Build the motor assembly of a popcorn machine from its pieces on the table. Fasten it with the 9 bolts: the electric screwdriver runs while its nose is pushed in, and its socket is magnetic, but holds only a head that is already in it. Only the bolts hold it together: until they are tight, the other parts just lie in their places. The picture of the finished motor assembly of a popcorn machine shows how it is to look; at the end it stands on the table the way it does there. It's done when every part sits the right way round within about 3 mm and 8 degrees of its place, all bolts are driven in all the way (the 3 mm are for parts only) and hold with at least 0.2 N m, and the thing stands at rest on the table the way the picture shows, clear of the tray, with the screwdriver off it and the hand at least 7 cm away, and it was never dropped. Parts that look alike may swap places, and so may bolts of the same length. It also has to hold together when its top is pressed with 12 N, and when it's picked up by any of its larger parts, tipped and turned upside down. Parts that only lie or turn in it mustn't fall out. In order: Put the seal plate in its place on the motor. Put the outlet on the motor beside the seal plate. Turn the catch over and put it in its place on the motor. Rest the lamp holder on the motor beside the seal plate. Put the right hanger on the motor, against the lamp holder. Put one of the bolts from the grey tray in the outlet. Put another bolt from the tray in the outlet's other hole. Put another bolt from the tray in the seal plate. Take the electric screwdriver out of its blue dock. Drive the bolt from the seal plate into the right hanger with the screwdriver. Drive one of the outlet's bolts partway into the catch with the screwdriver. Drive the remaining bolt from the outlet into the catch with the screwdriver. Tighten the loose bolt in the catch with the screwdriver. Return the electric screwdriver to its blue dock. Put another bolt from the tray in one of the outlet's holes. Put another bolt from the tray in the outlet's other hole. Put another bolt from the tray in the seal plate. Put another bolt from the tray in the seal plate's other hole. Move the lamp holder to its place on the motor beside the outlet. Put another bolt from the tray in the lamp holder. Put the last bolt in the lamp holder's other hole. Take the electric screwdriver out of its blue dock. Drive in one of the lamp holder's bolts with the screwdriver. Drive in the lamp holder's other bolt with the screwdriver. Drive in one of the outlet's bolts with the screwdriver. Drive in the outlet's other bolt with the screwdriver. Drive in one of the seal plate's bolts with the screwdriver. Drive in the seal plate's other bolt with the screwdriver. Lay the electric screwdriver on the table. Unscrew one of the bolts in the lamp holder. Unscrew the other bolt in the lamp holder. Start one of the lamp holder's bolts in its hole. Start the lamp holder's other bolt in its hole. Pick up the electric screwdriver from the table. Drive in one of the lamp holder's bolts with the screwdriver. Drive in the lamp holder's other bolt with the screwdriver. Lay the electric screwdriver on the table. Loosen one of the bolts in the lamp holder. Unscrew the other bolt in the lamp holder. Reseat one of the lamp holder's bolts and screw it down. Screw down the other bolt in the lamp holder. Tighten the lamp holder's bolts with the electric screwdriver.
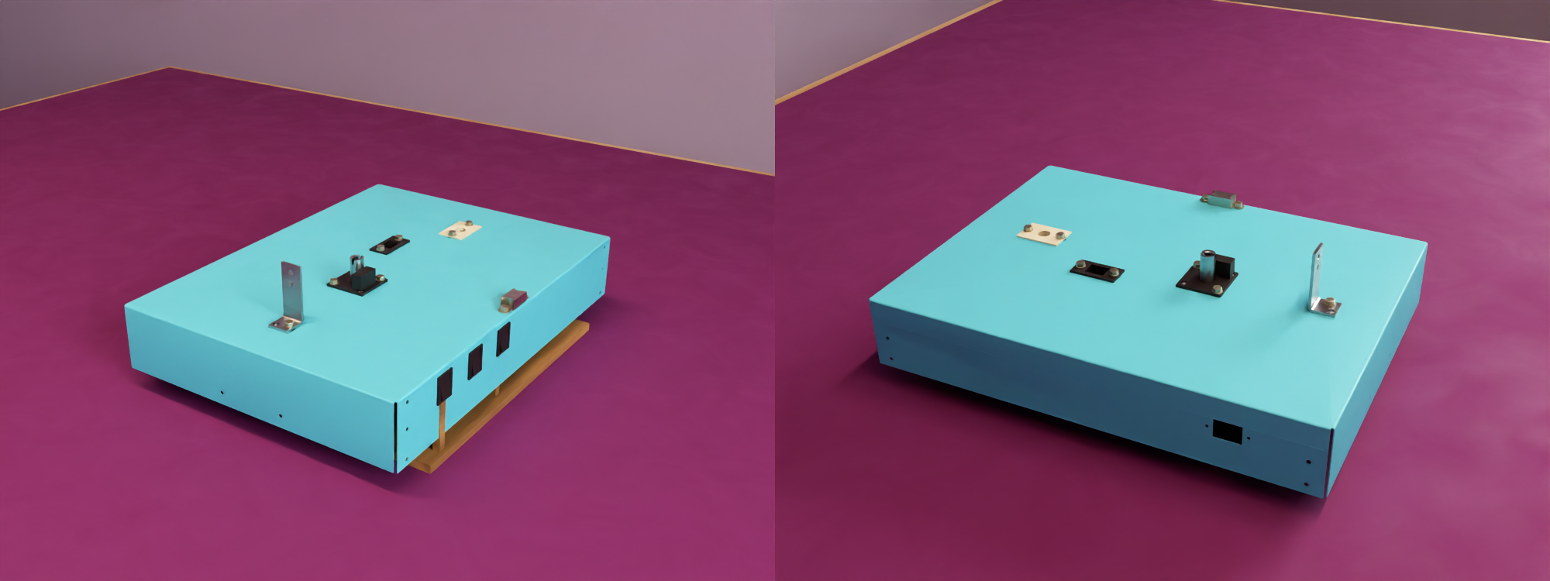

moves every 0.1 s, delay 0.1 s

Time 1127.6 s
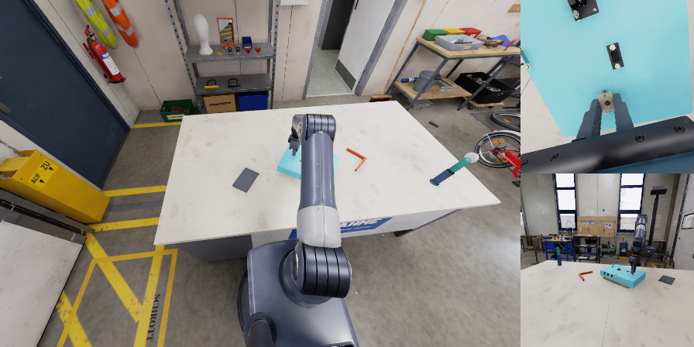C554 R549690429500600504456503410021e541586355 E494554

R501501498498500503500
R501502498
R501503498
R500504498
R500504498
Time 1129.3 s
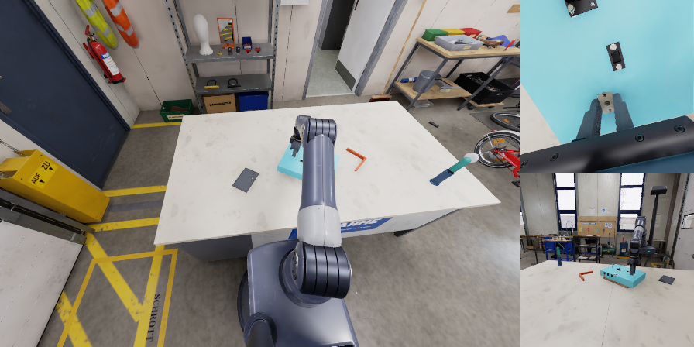C554 R549692430498600502456501410021e542589356 E494554

hold
R501502498500500500515
R501502498500500500511
hold
hold
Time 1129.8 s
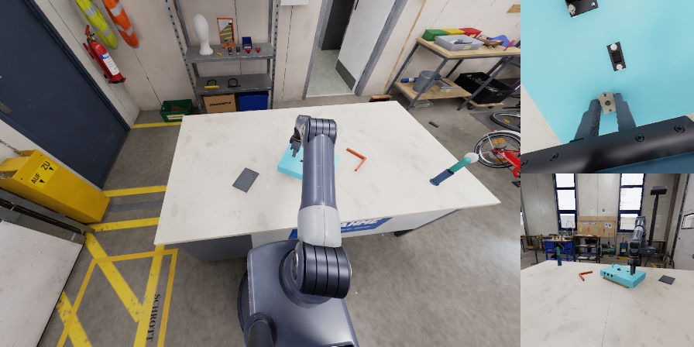C554 R549692430497600502456501410031e542589356 E494554

hold
hold
hold
hold
hold
hold
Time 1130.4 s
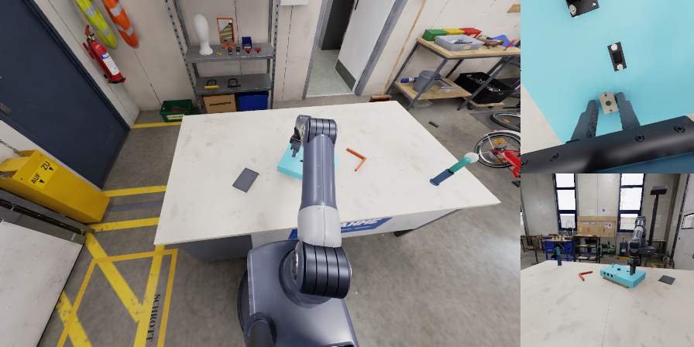C554 R549692430498600502456501410031e542589356 E494554

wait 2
R500500497
R500497498499500500494
R500495499498500499500
R499494500498500498500
R499497500499500498494
hold
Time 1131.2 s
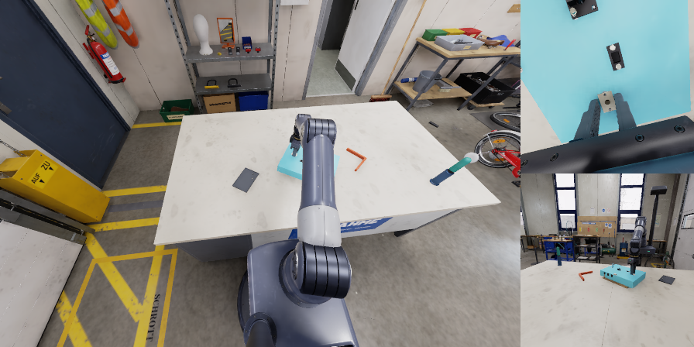C554 R549691430499600500456499410025e542590356 E494554

R501499499500500500494
hold
R500500499500500500496
R500502499
R500503499
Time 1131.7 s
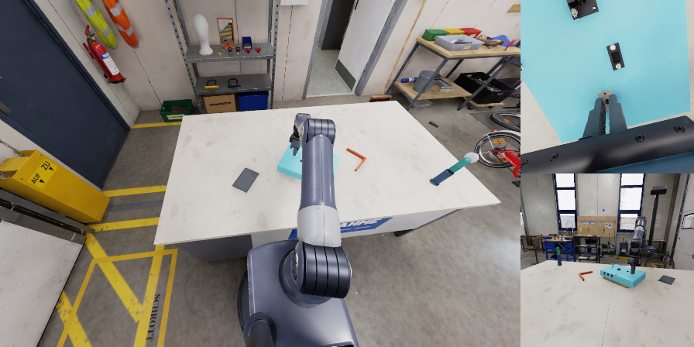C554 R549691430500600499456499410008e541590356 E494554

R500503499
R500503499
R500504499
R500505499500499501503
R500506499500499501503
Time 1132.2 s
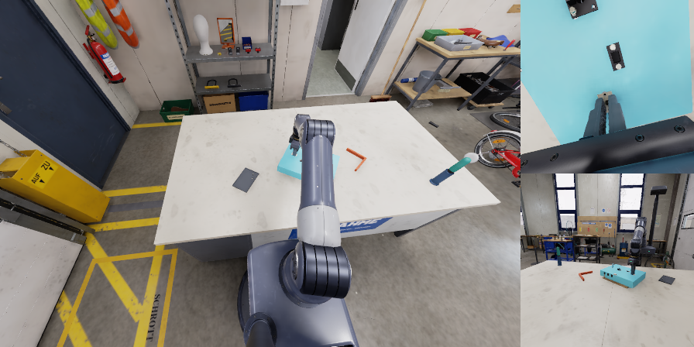C554 R549692430500600499457499410008e542591357 E494554

R500507499501500502497
R499507499502501504500
hold
R499508499500500501500
R500508499497500496500
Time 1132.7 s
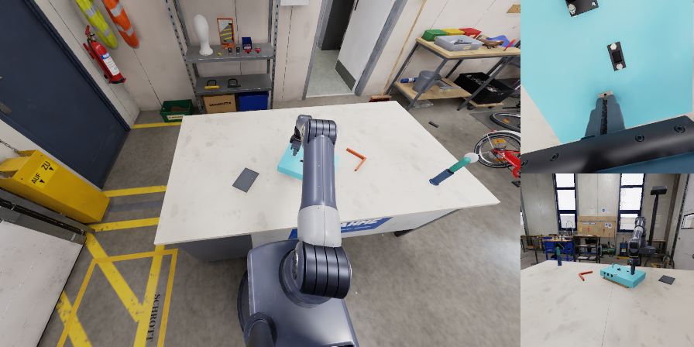C554 R554695425496600502457500410005e548593351 E494554

R500509499496500493500
R500508499497500495500
hold
R500508499501500502500
R500507498502500504500
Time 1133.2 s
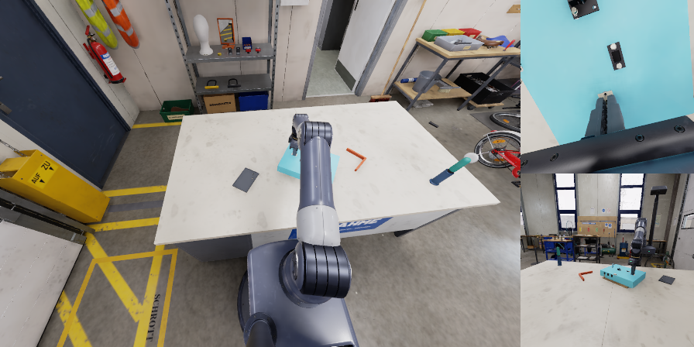C554 R555695425503600498457499410005e547595352 E494554

R500505498
R500502498
R499500498
R499497498500500500516
R500495498
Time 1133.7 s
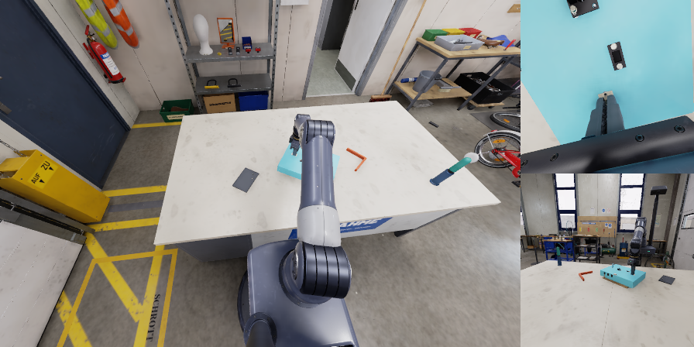C554 R549692430500600499456499410004e541591357 E494554

R501494499500500500529
R501495499
R501495499
hold
hold
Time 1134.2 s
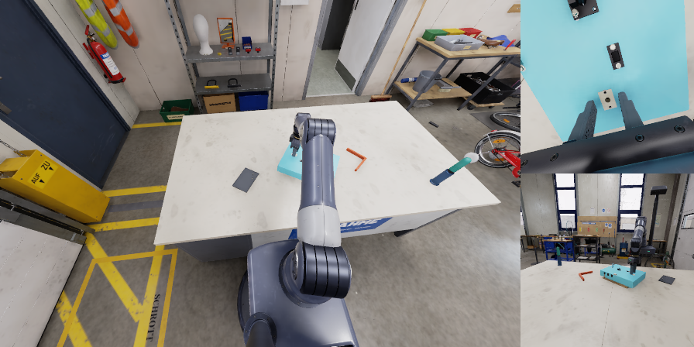C554 R549690430500600499456499410036e541589356 E494554

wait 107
R499498499
R497490498500501500500
R492482496500503500495
R479485491499510500500
R466493485498517499494
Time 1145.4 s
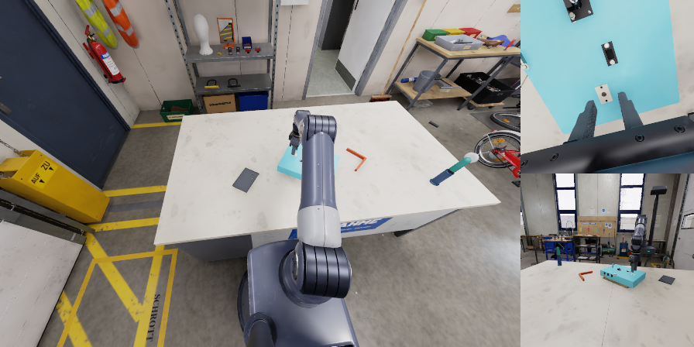C554 R546685428500600499452499412031e540586355 E494554

R459500481498523498494
R457502481498526499500
R456505481497527499496
R456507481497527499500
R458508481497527499500
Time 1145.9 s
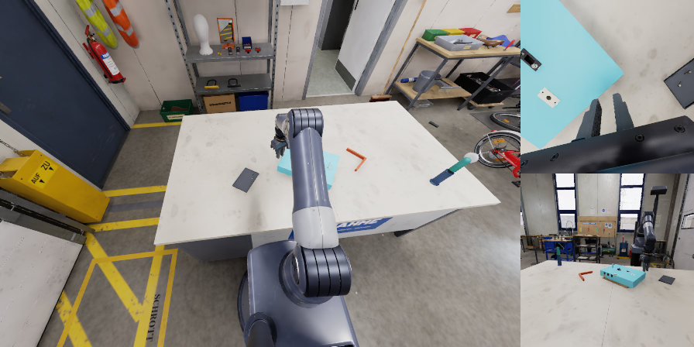C554 R521687418501600493415497447021e526579353 E494554

R458509481497528499500
R457511481497528499500
R455512482497527499500
R458513483497525499500
R463513485498521499500
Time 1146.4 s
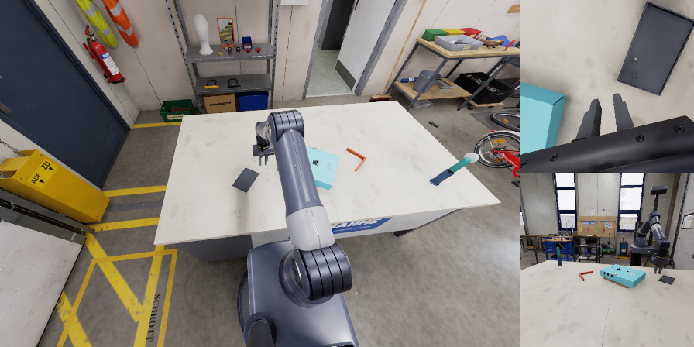C554 R499693409500599488400499491021e515580352 E494554

R468514486498517500500
R476515488499512500500
R487516493499507500500
R496514497
R501509499
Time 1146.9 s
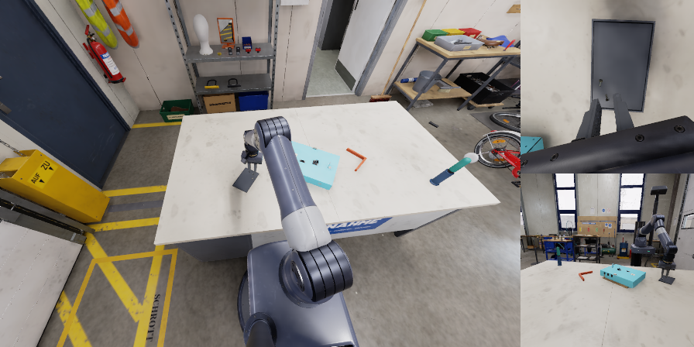C554 R489703401498599485401500516021e509587349 E494554

R501502499
hold
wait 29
R501500499501500500494
R501502499
R501503499500500500494
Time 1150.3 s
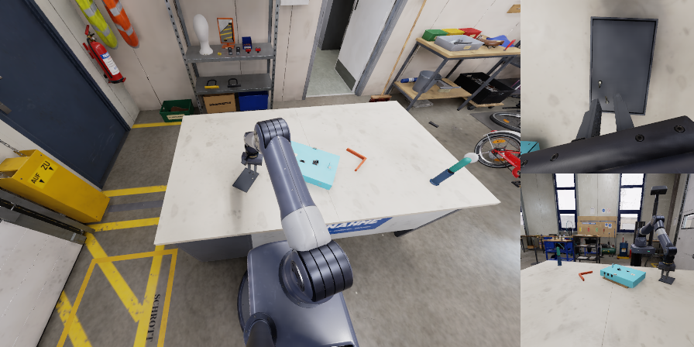C554 R486703403498599486401500515016e506587352 E494554

R501503498500499500496
R502503498
R502503498
R502503499
R502503499
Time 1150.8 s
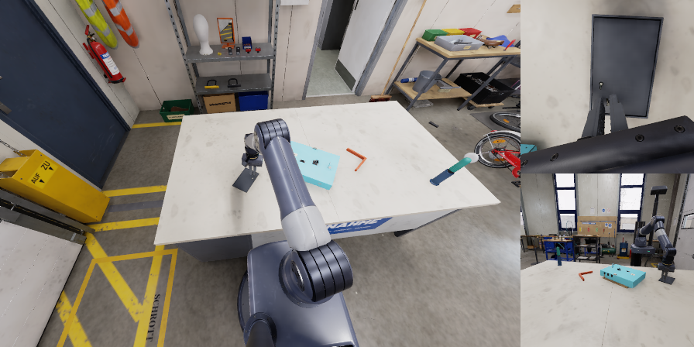C554 R487705403498599486401500514011e506588352 E494554

R502503499
R501504499500499500500
R501504499
R500503499
R500501500
